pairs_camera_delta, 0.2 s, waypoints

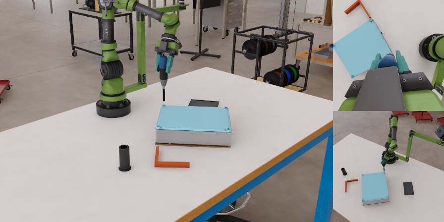R -17 -183 1840, -19 98 -3, -91 -17 39, 41. Camera 803, 0 -92 -39

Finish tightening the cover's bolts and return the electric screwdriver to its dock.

position x=+0 y=+0 z=+1 grip=-40
